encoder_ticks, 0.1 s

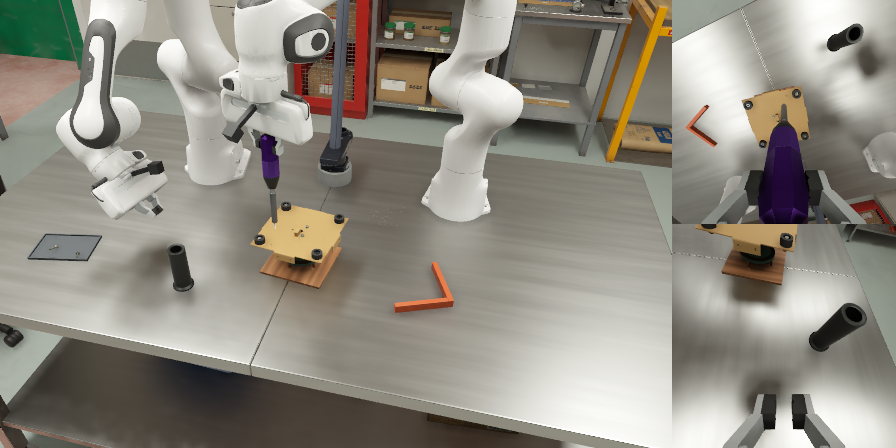R joints -22 2 10 156 71 50 15, 425 -336 880, 14 71 -69, 99 -4 16, 13. L joints 41 -1 5 118 0 63 25, 442 -29 1109, 0 0 -100, -35 -94 0, 34. Camera 1357 330 1653, -77 -19 -61, -24 97 1
1798,2074,2164,3828,2851,2617,2220,13,2513,2033,2100,3386,2052,2770,2329,34

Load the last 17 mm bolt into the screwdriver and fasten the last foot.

1814,2071,2166,3817,2721,2476,2272,10,2484,1984,2074,3447,2052,2760,2277,0
